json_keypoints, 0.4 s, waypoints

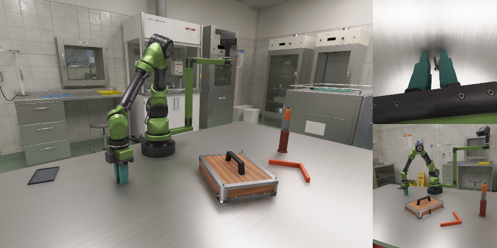R 177 -255 13, 0 1 -100, 98 17 0, 18. Camera 826 -476 386, -76 60 -25, 62 79 1
{"arm": {"points": [177.4, -256.0, 133.1, 158.5, -258.2, 13.1, 195.8, -251.6, 13.1]}}

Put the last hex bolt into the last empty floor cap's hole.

{"arm": {"points": [177.2, -256.2, 136.6, 158.9, -258.3, 16.6, 195.3, -251.9, 16.6]}}
